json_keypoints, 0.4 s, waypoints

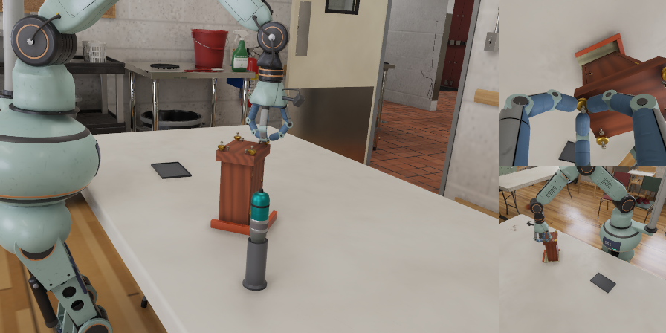R 446 -338 204, -1 0 -100, -97 23 1, 14, tips 0 -16 132, 13 7 132, -13 7 132. Base. Camera -193 -1315 494, 50 82 -29, 86 -51 6
{"arm": {"points": [447.3, -338.0, 323.9, 462.8, -342.0, 203.8, 429.5, -334.3, 204.1], "thumb": [0.0, -16.2, 132.0], "index": [12.5, 6.9, 131.8], "middle": [-12.9, 7.3, 131.5]}, "base": [0.0, 0.0, 0.000]}

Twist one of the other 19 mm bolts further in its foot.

{"arm": {"points": [447.3, -338.0, 327.7, 464.3, -342.3, 207.5, 427.9, -333.9, 207.9], "thumb": [0.0, -17.1, 133.0], "index": [14.5, 8.2, 132.4], "middle": [-14.3, 8.2, 132.6]}}
